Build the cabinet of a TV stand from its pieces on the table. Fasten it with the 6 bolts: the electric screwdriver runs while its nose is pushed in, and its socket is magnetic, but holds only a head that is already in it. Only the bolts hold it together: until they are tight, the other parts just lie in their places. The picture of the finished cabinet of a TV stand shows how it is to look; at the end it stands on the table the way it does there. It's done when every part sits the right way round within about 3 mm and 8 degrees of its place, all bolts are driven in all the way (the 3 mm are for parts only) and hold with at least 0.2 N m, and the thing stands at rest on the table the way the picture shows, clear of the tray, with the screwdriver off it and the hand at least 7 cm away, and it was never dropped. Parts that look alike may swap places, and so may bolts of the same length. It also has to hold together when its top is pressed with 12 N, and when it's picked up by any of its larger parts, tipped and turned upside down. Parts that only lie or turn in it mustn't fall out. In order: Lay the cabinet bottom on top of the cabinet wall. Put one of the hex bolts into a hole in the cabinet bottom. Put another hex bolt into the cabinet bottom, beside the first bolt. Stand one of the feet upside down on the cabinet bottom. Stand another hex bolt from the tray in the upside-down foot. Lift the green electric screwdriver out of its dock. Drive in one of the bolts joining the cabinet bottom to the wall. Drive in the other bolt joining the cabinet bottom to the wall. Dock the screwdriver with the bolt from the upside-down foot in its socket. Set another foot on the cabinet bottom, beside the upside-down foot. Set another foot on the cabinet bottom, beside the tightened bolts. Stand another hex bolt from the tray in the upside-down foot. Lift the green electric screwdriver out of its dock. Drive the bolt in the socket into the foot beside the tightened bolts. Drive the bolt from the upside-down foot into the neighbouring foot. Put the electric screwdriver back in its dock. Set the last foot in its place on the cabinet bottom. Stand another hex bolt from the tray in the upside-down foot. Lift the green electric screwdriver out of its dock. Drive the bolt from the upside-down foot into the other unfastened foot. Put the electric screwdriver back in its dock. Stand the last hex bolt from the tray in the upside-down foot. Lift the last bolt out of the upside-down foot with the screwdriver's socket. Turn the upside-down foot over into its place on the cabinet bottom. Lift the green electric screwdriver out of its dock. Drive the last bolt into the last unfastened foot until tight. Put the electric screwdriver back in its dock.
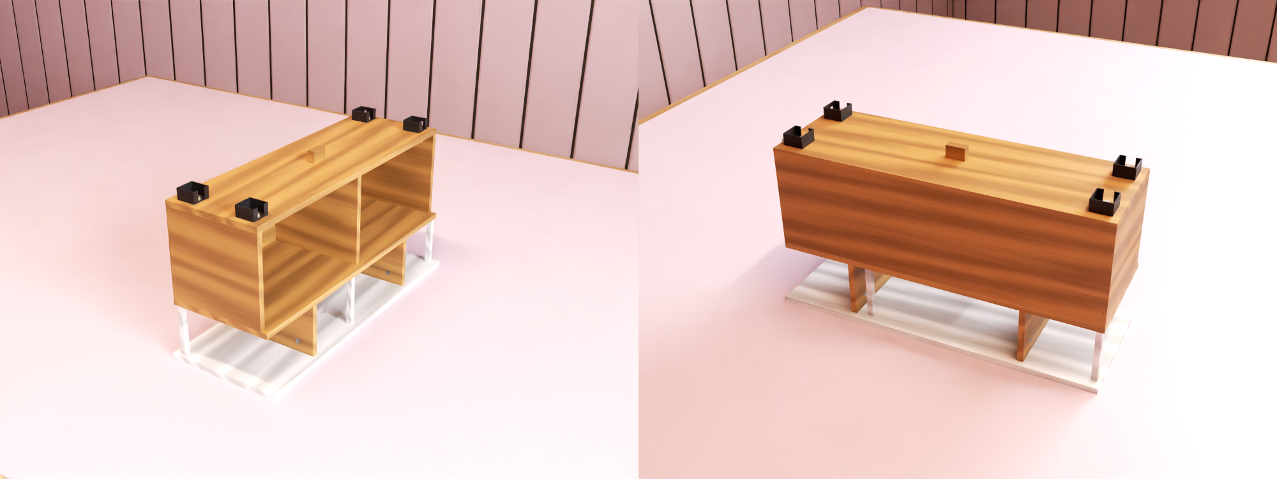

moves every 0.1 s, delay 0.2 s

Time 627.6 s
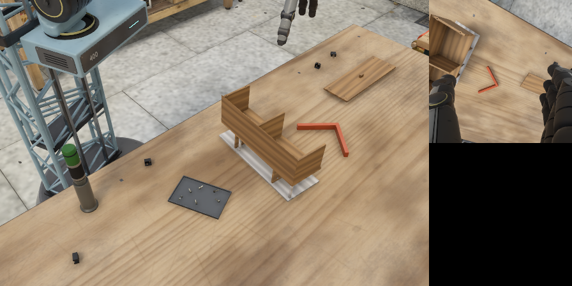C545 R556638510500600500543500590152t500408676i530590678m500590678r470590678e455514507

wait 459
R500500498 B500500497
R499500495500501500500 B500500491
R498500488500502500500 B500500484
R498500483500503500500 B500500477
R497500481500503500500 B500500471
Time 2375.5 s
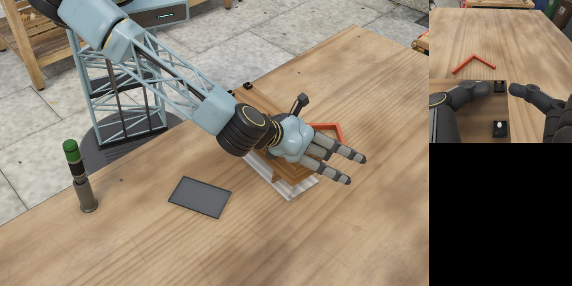C545 R565674429572552545554497416026t500474658i530625657m500523660r470624657e424588451

R492482495
R490477494
R490478494e491489503
R492482495
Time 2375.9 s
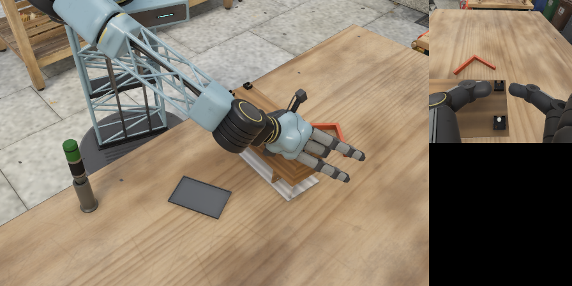C545 R562667428572552545554497416026t500474658i530625657m500523660r470624657e422584452

R494487496
hold
hold
hold
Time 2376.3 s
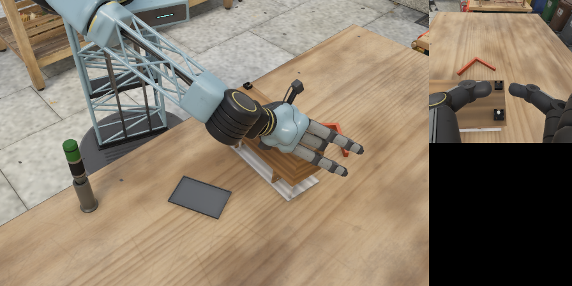C545 R560662426572553545554497416026t500474658i530625657m500523660r470624657e420582453

hold
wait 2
Rt500496505i500497502m500505504r500498502
Rt500480516i500488509m500521515r500489509
Rt500455521i500477516m500546520r500477516
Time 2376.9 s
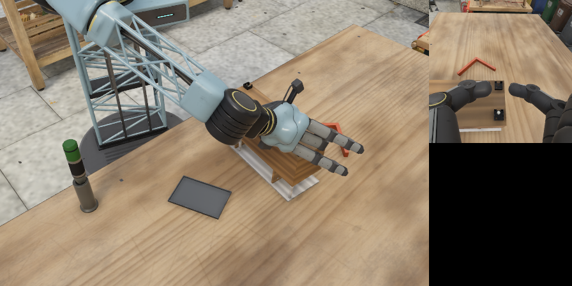C545 R560662426572552545554497416027t500473658i530624657m500524661r470624657e420581453

Rt500444515i500471518m500558514r500474517
Rt500454505i500476513m500542505r500476513
Rt500470497r500485507
Rt500486496m500510497
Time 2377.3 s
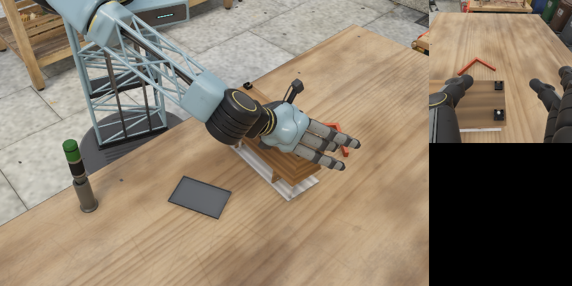C545 R560662426572552545554497416122t500429680i530600674m500574681r470602673e420581453

Ri500498501m500507498
Rt500497499
hold
hold
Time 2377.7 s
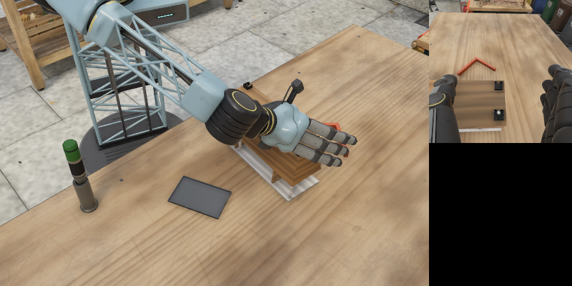C545 R560662426572552545554497416152t500409676i530591678m500589678r470591678e420581453

hold
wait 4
R498498500t500504500i500496500m500496500r500496500
R495495500t500507500i500493500m500492500r500492500
R487495498500500501500t500510500i500490500m500490500r500490500
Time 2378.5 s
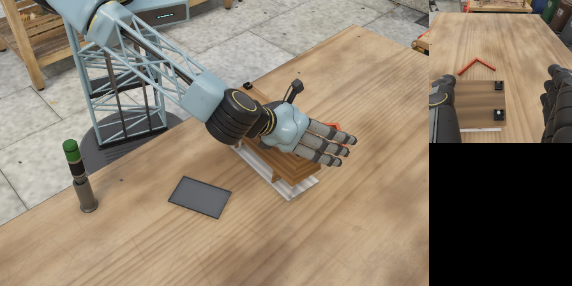C545 R560662426572552545554497416152t500407676i530590678m500591678r470591678e420581453

R475497497499500502500t500510500i500490500m500490500r500490500
R464501495499501504500t500509500i500490500m500490500r500490500
R455504495498503506500t500508500i500489500m500489500r500489500
R453506495497504510500t500507500i500489500m500489500r500489500
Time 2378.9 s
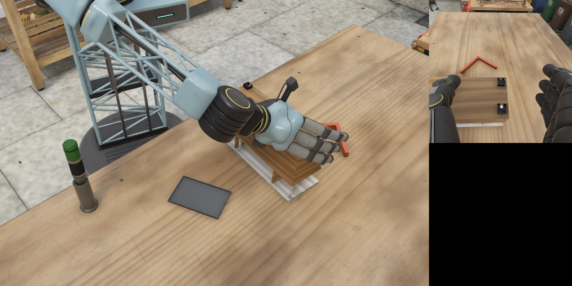C545 R553661425571554544554498416137t500418676i530578678m500579678r470579678e414577455

R452506495495504513500t500506499i500489500m500488500r500488500
R454505496495505515500t500506499i500489500m500488500r500488500
R454506496494505516500t500507499i500489500m500488500r500488500
R453506496494505517500t500508500i500489500m500489500r500489500
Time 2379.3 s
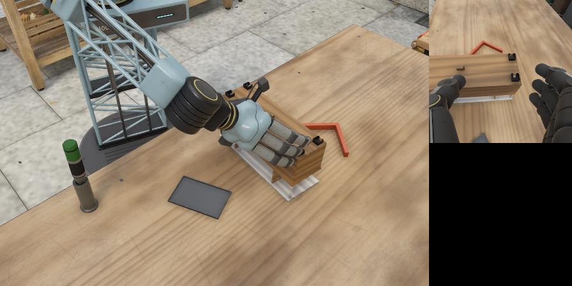C545 R534663423566566537549501413115t500426676i530565678m500565678r470565678e406563462

R453505495494505517500t500509500i500489500m500489500r500489500e504463524
R454506496495505517500t500510500i500488500m500488500r500488500
R454506495495505517500t500511500i500488500m500488500r500488500
R455506496494505517500t500511500i500488500m500489500r500489500
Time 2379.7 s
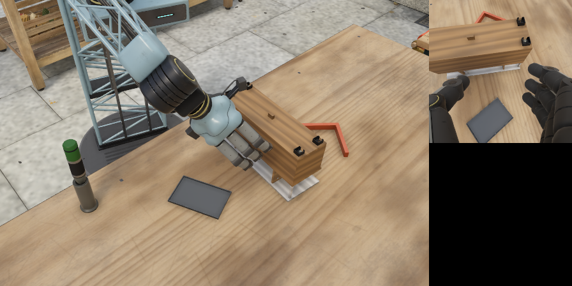C545 R516666422554580528542504409097t500433676i530554678m500553678r470553678e406551469

R454506495494505517500t500511500i500495500m500495500r500495500
R453506495494506517500t500510500i500495500m500495500r500495500
R454505495494506517500t500510500
R454504496494505517500t500511500m500498500
